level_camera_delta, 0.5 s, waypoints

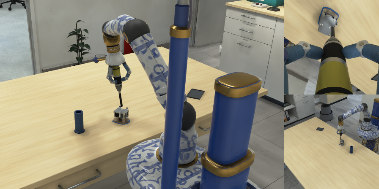R -91 682 1555, 14 99 -2, 54 -6 84, 29, tips 0 -22 132, 22 13 132, -17 10 132. Base. Camera 884, 1 43 90, 100 -3 0

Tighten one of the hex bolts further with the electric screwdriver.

R499499501508573508485t500514491i478488483m522491484 B500500500
